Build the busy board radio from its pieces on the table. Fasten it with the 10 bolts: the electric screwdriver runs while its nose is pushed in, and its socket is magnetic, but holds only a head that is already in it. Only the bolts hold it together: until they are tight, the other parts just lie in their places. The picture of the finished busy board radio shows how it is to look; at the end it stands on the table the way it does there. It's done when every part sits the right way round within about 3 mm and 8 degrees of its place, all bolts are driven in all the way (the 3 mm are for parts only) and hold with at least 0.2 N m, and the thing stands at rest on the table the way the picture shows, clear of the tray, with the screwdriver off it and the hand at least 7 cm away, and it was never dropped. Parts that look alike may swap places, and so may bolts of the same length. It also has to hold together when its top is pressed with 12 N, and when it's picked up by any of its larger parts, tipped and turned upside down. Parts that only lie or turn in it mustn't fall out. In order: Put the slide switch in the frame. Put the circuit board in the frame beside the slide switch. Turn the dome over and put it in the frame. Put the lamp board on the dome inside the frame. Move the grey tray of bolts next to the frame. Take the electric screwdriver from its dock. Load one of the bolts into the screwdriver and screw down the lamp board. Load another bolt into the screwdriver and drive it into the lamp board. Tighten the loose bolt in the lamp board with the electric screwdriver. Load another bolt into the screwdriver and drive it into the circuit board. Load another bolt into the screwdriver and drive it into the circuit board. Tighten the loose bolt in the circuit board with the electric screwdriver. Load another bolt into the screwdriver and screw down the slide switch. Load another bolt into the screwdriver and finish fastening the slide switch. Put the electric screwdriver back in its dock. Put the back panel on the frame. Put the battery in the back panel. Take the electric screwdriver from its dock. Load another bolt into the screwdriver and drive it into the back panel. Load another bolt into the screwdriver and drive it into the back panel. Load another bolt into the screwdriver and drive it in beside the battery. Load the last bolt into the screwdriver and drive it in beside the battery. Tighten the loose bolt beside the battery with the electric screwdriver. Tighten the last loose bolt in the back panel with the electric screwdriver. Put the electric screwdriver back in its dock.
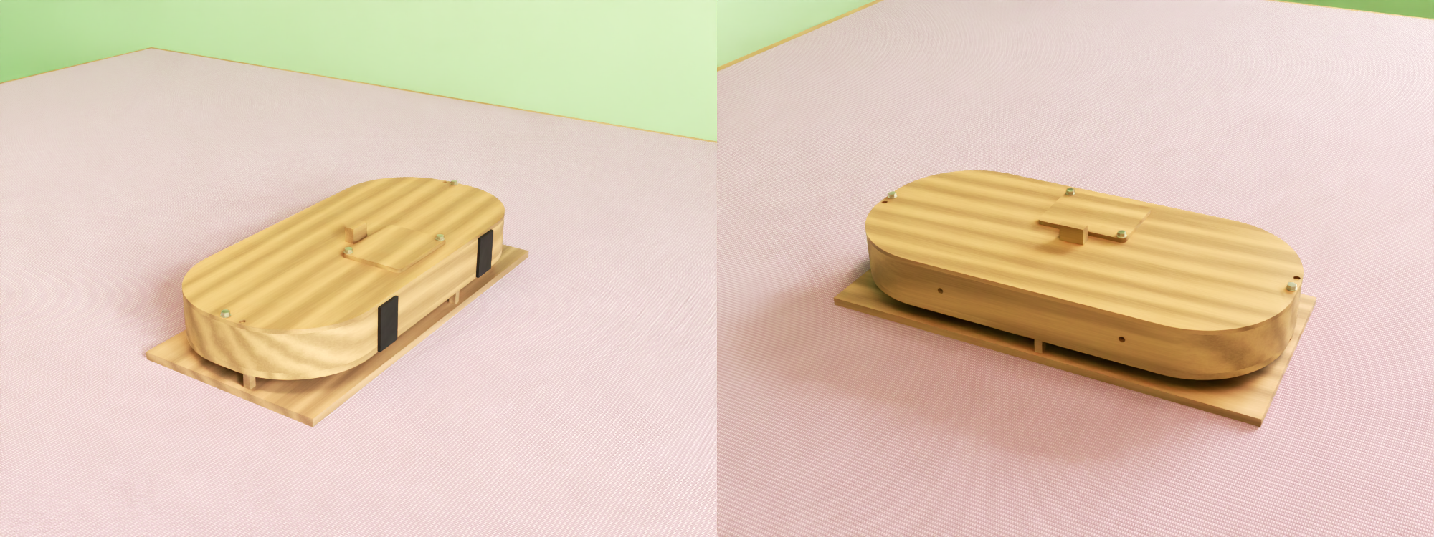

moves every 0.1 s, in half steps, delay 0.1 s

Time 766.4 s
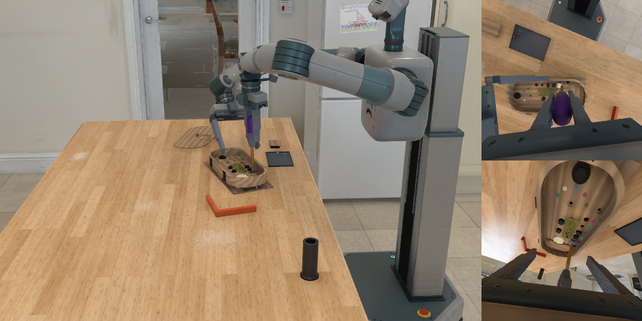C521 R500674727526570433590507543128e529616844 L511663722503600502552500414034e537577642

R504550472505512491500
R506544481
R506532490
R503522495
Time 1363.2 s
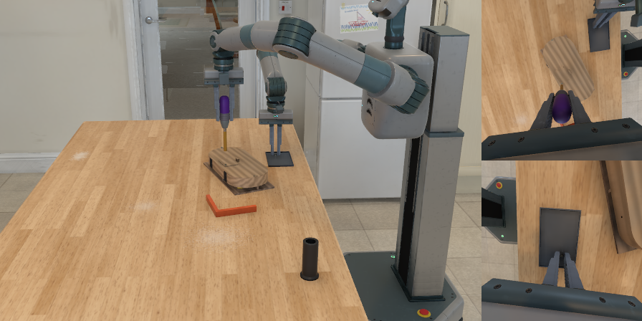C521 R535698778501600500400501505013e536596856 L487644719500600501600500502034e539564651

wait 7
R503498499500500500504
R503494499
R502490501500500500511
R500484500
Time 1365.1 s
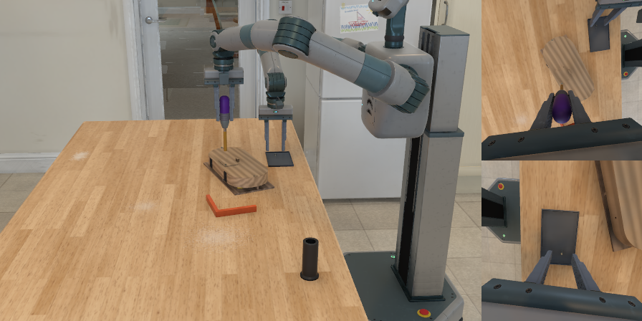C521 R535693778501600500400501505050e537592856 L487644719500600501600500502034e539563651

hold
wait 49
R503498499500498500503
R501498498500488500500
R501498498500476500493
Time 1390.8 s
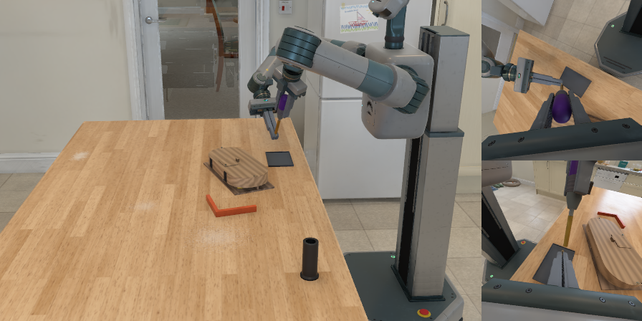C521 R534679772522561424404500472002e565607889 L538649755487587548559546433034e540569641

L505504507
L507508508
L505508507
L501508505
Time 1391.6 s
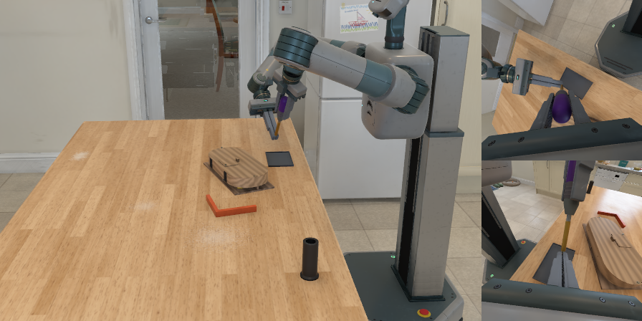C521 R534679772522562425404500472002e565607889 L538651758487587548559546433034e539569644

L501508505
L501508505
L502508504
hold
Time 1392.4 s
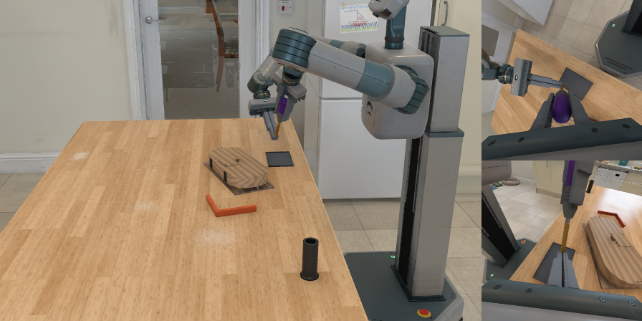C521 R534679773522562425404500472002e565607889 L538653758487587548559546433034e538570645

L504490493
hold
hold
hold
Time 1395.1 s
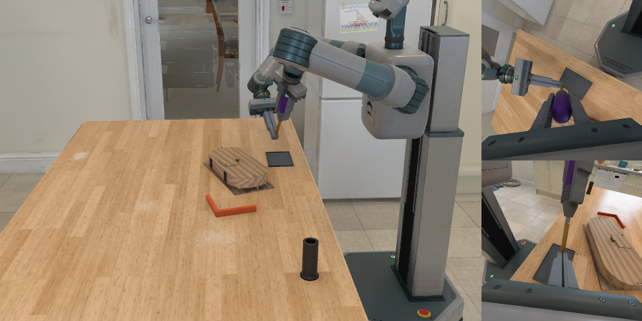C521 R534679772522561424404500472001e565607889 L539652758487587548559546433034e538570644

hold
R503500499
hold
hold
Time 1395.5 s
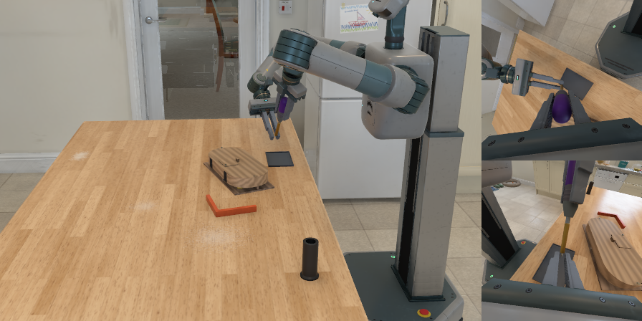C521 R534679772522561424404500472013e565607888 L539652758487586549559546434034e538571644

L504498498499500502500
hold
hold
hold
hold
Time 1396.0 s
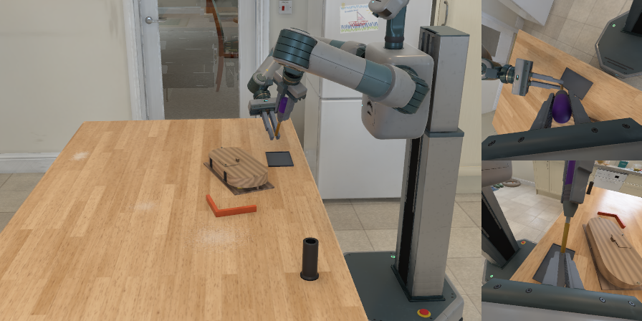C521 R534679772522561424404500472013e565607889 L539652758487587548559546433034e538570644

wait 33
L502494497
L501488494
R502496501502500501503 L501480489e511488488
R499494506501500503500 L501470482499496497500
R494492510502498508515 L496466475499488495500
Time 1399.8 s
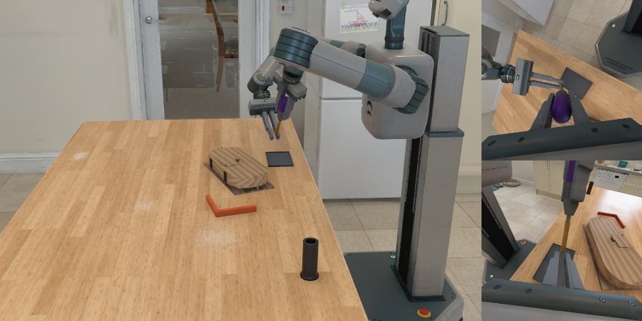C521 R534679772522561424404500472016e565607889 L539651757487587548559546433034e539570643

R484490507502492520500 L478466467495476485500
R475488500507484536503e490474490 L457474462491460479500
R464488479512472560500 L431484456486444469500e508484502
R456490461517462579504 L414492453483430465500
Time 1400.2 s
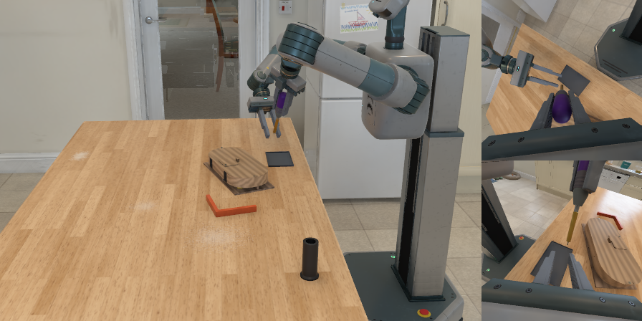C521 R532678774519564426406491468034e565606889 L535646753487589544569540440034e542566640

R451490444522454591500 L404498454481422464500
R448490434527448594503 L402500458479418468500
R447488428535442596500 L399502459478414469500e487482555
R442484423541438597504 L398502458476412473500
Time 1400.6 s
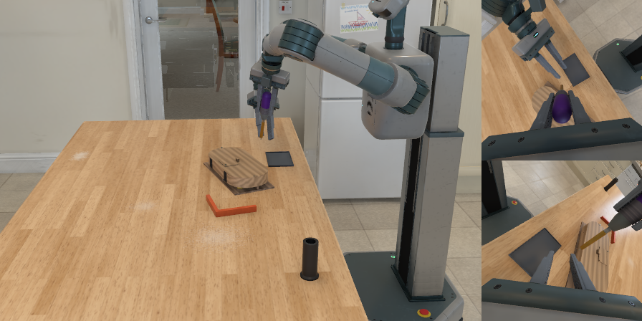C521 R524677766502577437429457445041e557595881 L520646746491595530594518471034e542564644

R442484421549434595500 L397504455474410476500
R440482420557430590503 L400504457474412481500
R442480421563430584500e425416321 L411510463477420484500
R444482424565432576500 L424514468478432490500
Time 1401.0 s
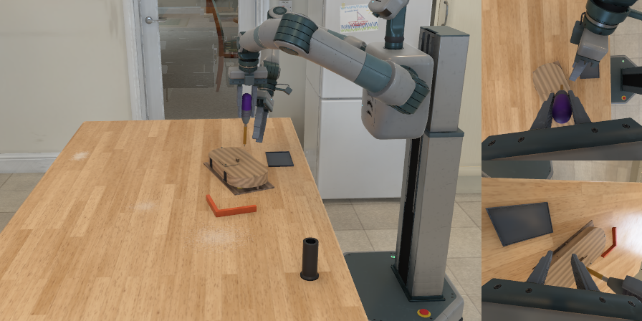C521 R515675754478587455482451415048e543579859 L503647739496599513598501519034e539561654

R448492434562440565500 L447524476485450494500
R453506445554450551500e463456339 L468528484489468499500
R458522460539466536500 L486528492494484499500
R465538473527478522505 L497520498
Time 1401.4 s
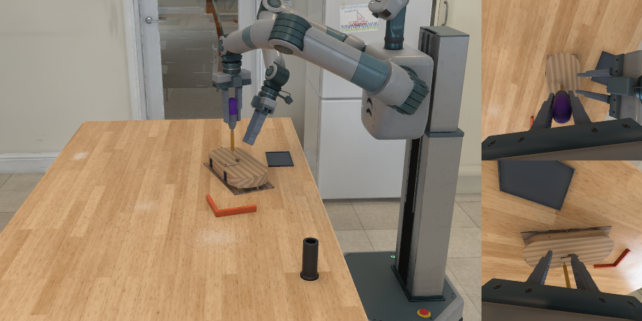C521 R506674743457587474528485405048e534567830 L493651734499600502587499549034e537563663

R477546484 L500512500
R484544491e474554485
R493536496501500503497e478558506
R497526498e482554515 Le500500504
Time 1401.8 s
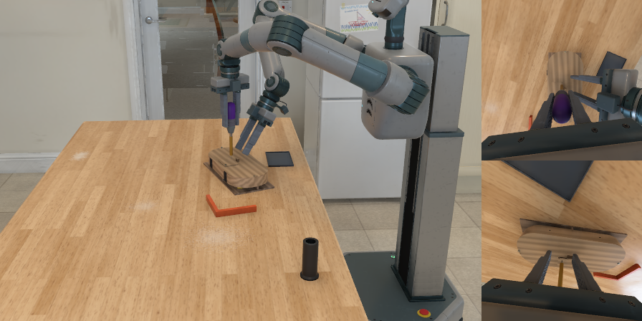C521 R501681739451585480538500407053e530570819 L492654734500600501586500552034e536564664

R500516500
R500508500
hold
hold
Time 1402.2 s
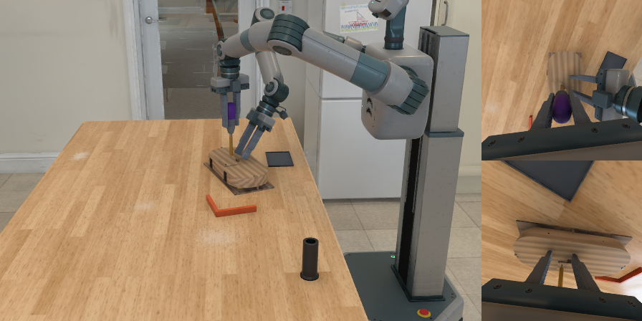C521 R500684739451585480538500407050e527577820 L492654734500600501586500552034e536563664

hold
hold
hold
hold
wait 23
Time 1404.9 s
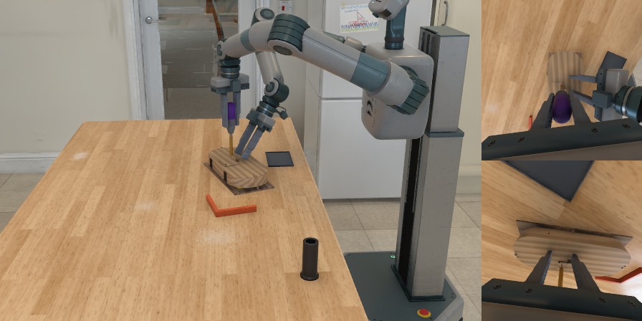C521 R500684739450584480538500407050e527577820 L492654734500600501586500552034e536563664

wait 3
L502496501
L500496504
L499498511
L499500513
hold
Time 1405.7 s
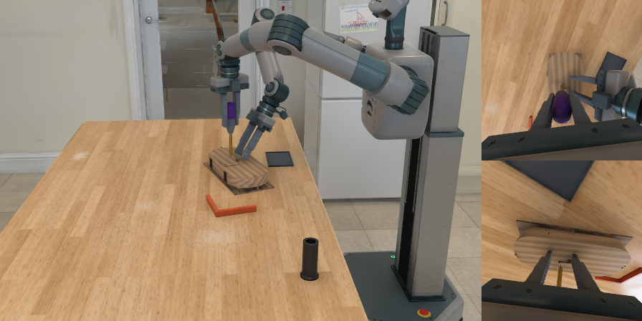C521 R500684739450584480538500407050e527577820 L491654735500600501586500552034e536564665

hold
L503500502
hold
L500502500
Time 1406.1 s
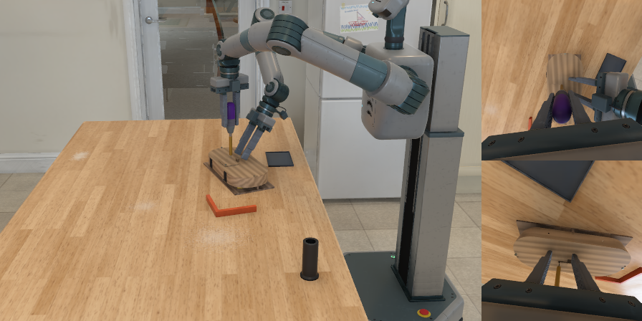C521 R500684739450584480538500407050e527577820 L492655736500600501586500552034e535564666

hold
L499500497
L502498497
L505496496
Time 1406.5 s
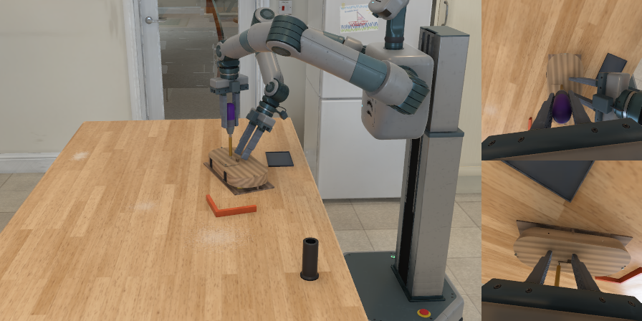C521 R500684739450584480538500407050e527577820 L491655736500600501586500552034e535564666

L506496497
L507496499
L506498501
L504498505
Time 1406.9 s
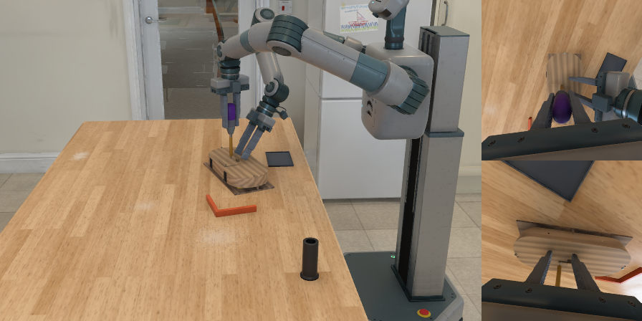C521 R500684739450584480538500407050e527577820 L492655736499600501586500552034e535564665

L502498504
L498498503
hold
L498498499
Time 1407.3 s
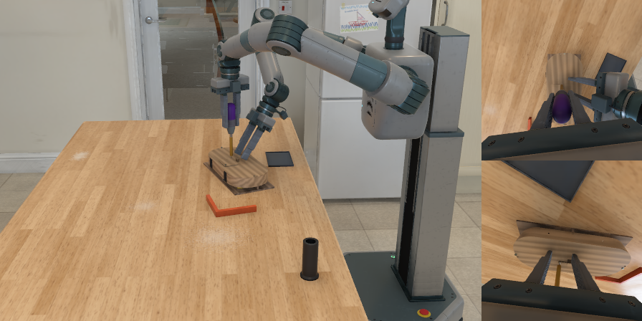C521 R500684739450584480538500407050e527577820 L492655736500600501586500552034e535564666

L499498497
hold
L500498496
L502498497
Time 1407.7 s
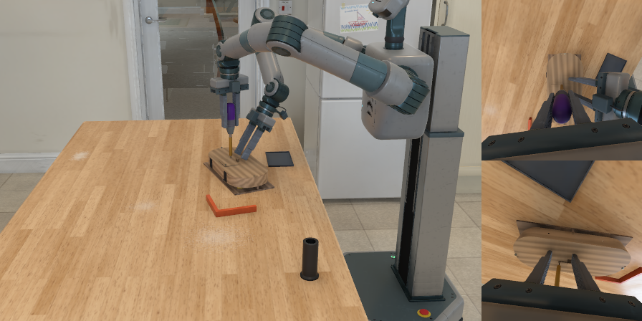C521 R500684739450584480538500407050e527577820 L491655736500600501586500552034e535565666

L504498498
L504498500
L504496500
L503496502
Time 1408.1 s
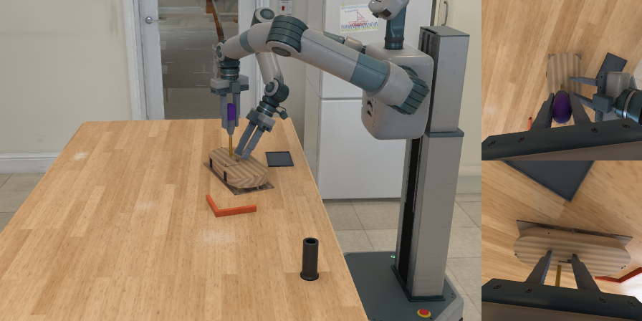C521 R500684739450584480538500407050e527577820 L492656736500600501586500552034e535565665

hold
hold
L500496500
L500498500
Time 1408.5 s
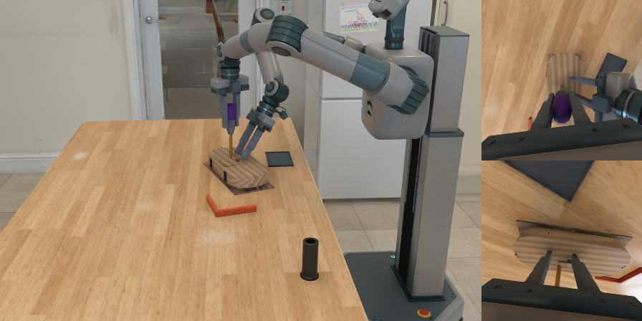C521 R500684739450584480538500407050e527577820 L492656736500600501586500552034e535564666

L503502499
L503504499
L503504499
L501504498
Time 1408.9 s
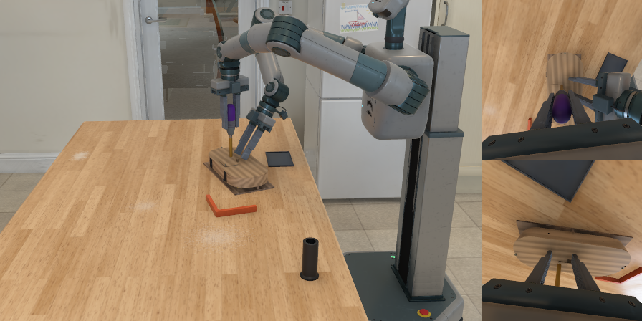C521 R500684739450584480538500407050e527577820 L492656736500600501586500552034e535565666

L501504498
L503506499
L503508499
R502498501500500500500 L503496499
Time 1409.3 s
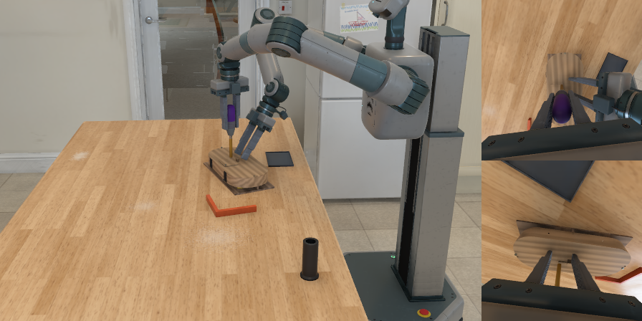C521 R500684739450584480538500407050e527577820 L492657736500600501586500552034e535565666

hold
hold
hold
hold
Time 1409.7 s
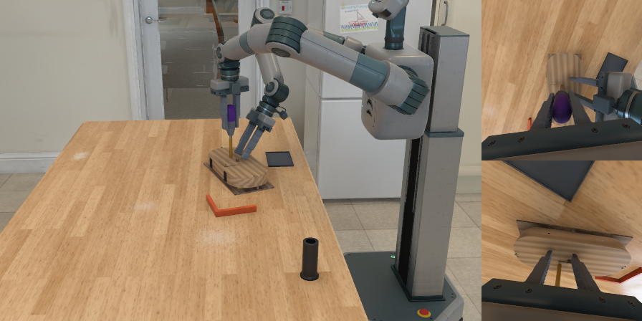C521 R500684739450584480538500407050e527577820 L492657736500600501586500552034e535565666

hold
hold
hold
hold
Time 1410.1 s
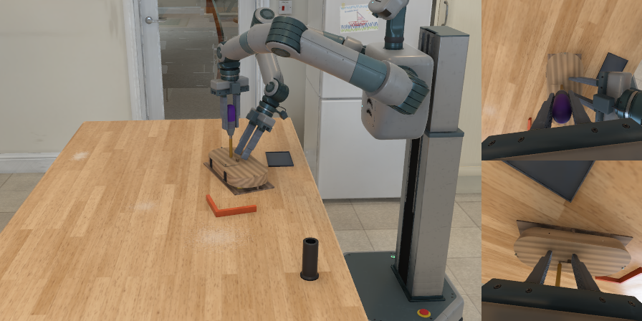C521 R500684739450584480538500407050e527577820 L492657736500600501586500552034e535565666

hold
hold
hold
hold
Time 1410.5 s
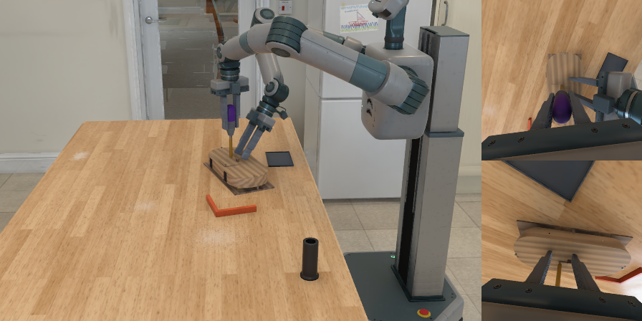C521 R500684739450584480538500407050e527577820 L492657736500600501586500552034e535565666

hold
L500498500
L497498501
L497500501
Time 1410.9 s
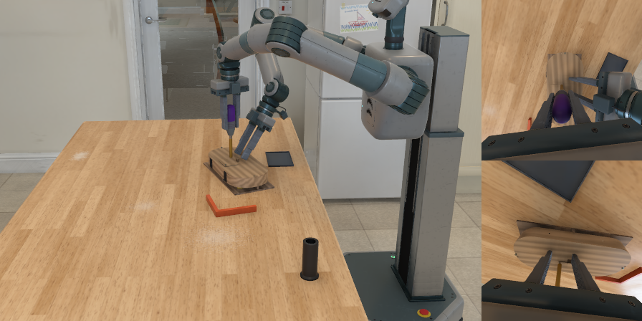C521 R500684739450584480538500407050e527577820 L491657736500600501586500552034e535565666

R501500498 L498500499
L502498497
L506498497
L508498498499498502500
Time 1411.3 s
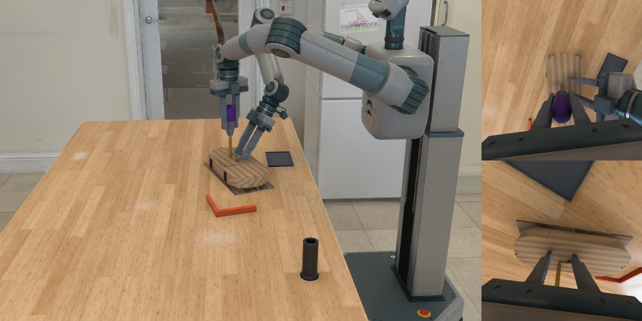C521 R500684739450584480538500407050e527577820 L491657736500600501586499552034e534566666

L509498500
L508498502
L505498503
L502498504
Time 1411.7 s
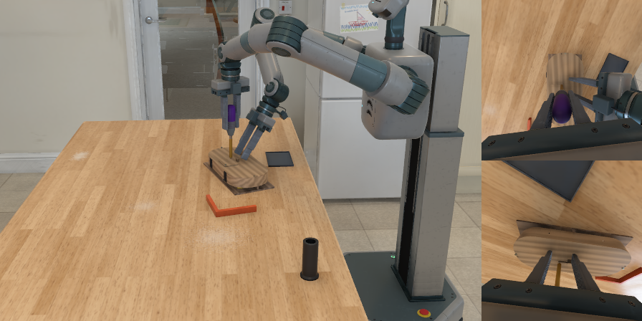C521 R500684739450584480538500407050e527577820 L492657736498600501585501552034e535565665

L500498504
L499498502
L497498501
L499498497
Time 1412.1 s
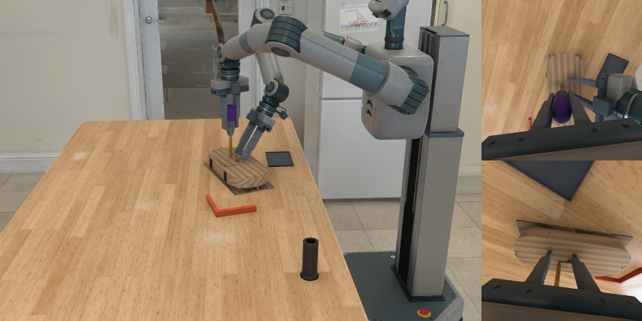C521 R500684739450584480538500407050e527577820 L491657736499600500585501552034e535565667

L500498496
L503498495
L505498496
hold
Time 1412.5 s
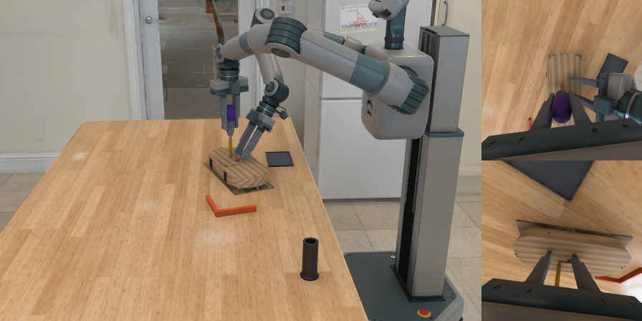C521 R500684739450584480538500407050e527577820 L491657736500600501585500552034e535565666

L504500500
L505500503
hold
L502498504
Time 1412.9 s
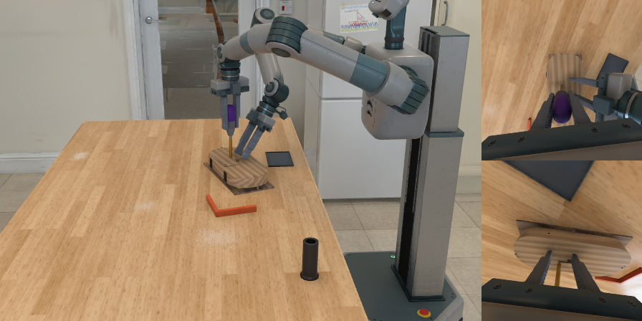C521 R500684739450584480538500407050e527577820 L492657736499600501585501552034e535565666

hold
L500498500
hold
hold
